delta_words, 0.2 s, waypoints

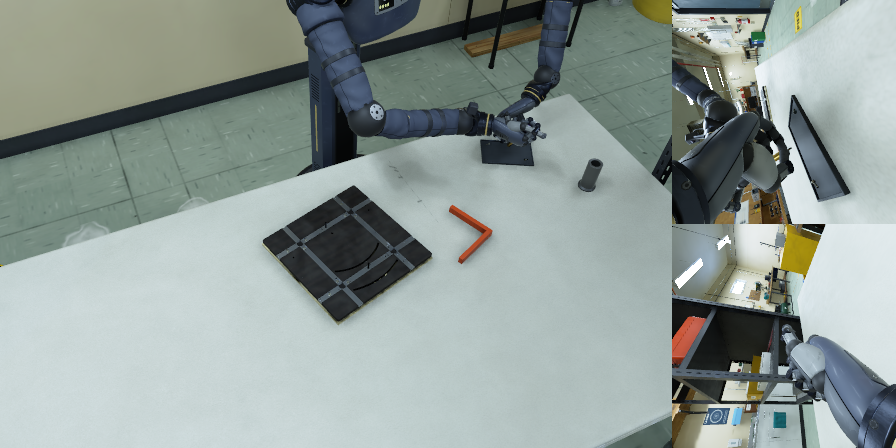R 551 1166 1342, 89 -35 31, 42 34 -84, 0, tips 54 100 78, 22 34 62, 5 30 59, -11 27 53, -27 39 71. L 501 1330 1410, -1 59 -80, 100 0 -1, 0, tips 20 -41 106, 20 -51 106, 7 -45 63, -10 -43 56, -22 -42 51. Base. Camera 1369, 0 77 64, 100 0 0

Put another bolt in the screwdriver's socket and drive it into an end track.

R away 2 tipaway 1t500500500i500501499m500502500r501501498l500501497 L left 1 up 1 near 2t499494497i501505498m500500500r500500500l500500501
